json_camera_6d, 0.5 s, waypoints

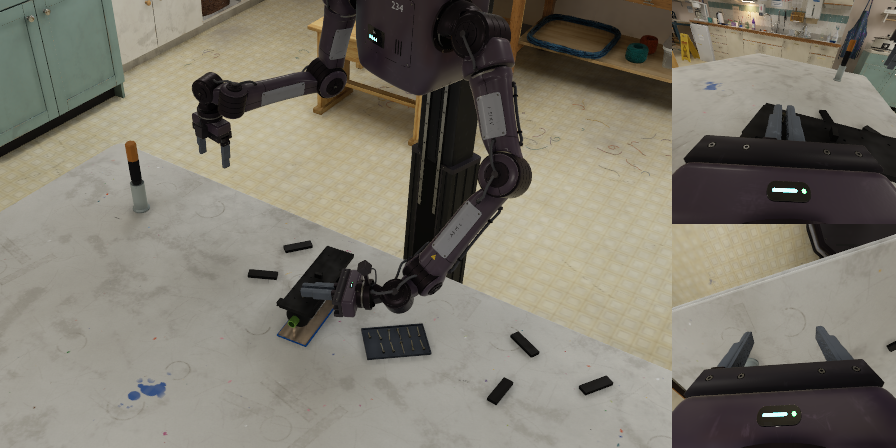R -335 -187 2175, -2 79 61, 72 44 -54, 90. L -66 150 1804, -97 -5 24, 22 -62 75, 6. Base. Camera 1332, 1 -79 -61
{"right": {"position": [-0.335, -0.187, 2.175], "rotation": [0.697, -0.425, 0.577, 0.716, 0.437, -0.543], "gripper": 0.090}, "left": {"position": [-0.066, 0.150, 1.804], "rotation": [-0.115, -0.782, -0.613, 0.218, -0.622, 0.752], "gripper": 0.006}, "base": [0.000, 0.000, 0.000]}

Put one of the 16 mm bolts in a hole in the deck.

{"right": {"position": [-0.335, -0.186, 2.175], "rotation": [0.698, -0.425, 0.577, 0.716, 0.437, -0.544], "gripper": 0.090}, "left": {"position": [-0.064, 0.150, 1.803], "rotation": [-0.124, -0.780, -0.613, 0.217, -0.624, 0.751], "gripper": 0.003}, "base": [0.000, 0.000, 0.000]}
